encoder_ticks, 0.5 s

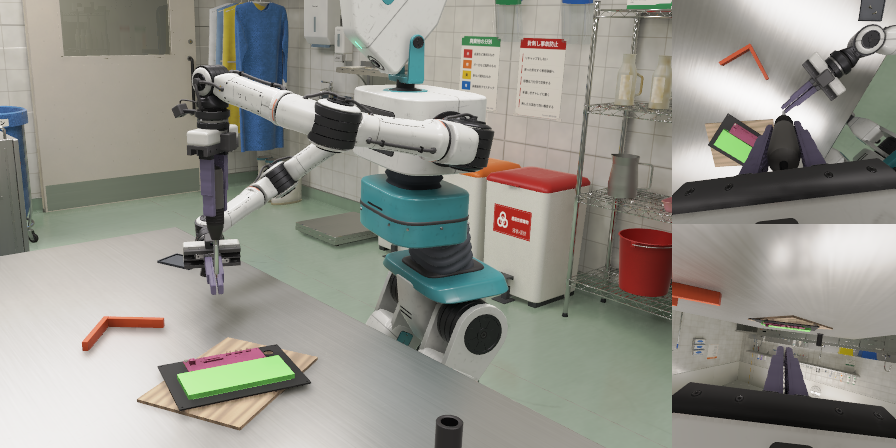R joints 45 32 -66 76 138 -42 87, 520 27 847, 14 96 -22, -99 14 0, 3. L joints 100 11 -83 69 96 -101 17, 520 39 1026, 0 0 -100, -67 -74 0, 38. Torso joints 342. Base. Camera 831 1484 1400, -36 -89 -27, -93 37 1
2557,2416,1296,2909,3623,1572,3033,3,3187,2175,1101,2837,3142,894,2247,38,342,0,0,2048

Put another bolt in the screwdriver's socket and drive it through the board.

2564,2444,1292,2935,3617,1574,3051,13,3199,2180,1110,2835,3148,879,2243,28,343,0,0,2048
